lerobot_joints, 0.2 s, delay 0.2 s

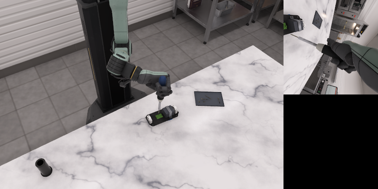R joints 31 -3 127 64 -85 -127, 558 -41 227, 92 1 -38, -1 100 0, 0, tips 78 115 95, 28 39 86, 7 37 71, -15 37 62. Torso joints 625. Camera 1016 -461 996, -55 34 -76, 53 85 0
{"j1.pos": 31.0, "j2.pos": -2.7, "j3.pos": 127.3, "j4.pos": 64.3, "j5.pos": -85.2, "j6.pos": -127.3, "grip.pos": 0, "thumb_x.pos": 78.3, "thumb_y.pos": 114.8, "thumb_z.pos": 95.1, "index_x.pos": 28.3, "index_y.pos": 38.6, "index_z.pos": 85.9, "middle_x.pos": 6.7, "middle_y.pos": 37.3, "middle_z.pos": 70.6, "ring_x.pos": -14.9, "ring_y.pos": 37.5, "ring_z.pos": 62.2, "t1.pos": 624.6}

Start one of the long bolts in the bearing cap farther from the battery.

{"j1.pos": 37.3, "j2.pos": -2.9, "j3.pos": 124.8, "j4.pos": 67.9, "j5.pos": -87.8, "j6.pos": -134.7, "grip.pos": 0, "thumb_x.pos": 79.0, "thumb_y.pos": 114.0, "thumb_z.pos": 95.8, "index_x.pos": 28.6, "index_y.pos": 38.8, "index_z.pos": 81.3, "middle_x.pos": 6.4, "middle_y.pos": 40.4, "middle_z.pos": 69.0, "ring_x.pos": -16.0, "ring_y.pos": 40.6, "ring_z.pos": 59.3, "t1.pos": 624.8}
